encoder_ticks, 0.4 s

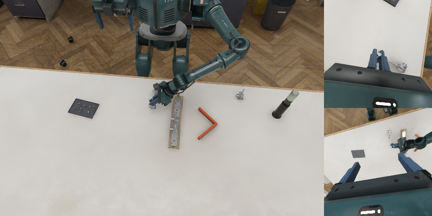R joints 128 26 -84 82 -57 115 -114, 402 -110 483, -1 0 -100, 0 100 0, 110. L joints 79 36 -99 96 100 -36 -32, 486 14 91, 12 -67 -74, -99 -16 -1, 8. Torso joints 361. Base. Camera 1078 169 1035, -51 -9 -86, -12 99 -3
3500,2342,1095,2981,1402,3357,749,110,2946,2461,921,3139,3185,1634,1685,8,361,0,0,2048

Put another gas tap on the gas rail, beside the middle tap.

3498,2344,1094,2985,1401,3355,750,110,2902,2595,992,3128,3336,1515,1406,0,364,0,0,2048
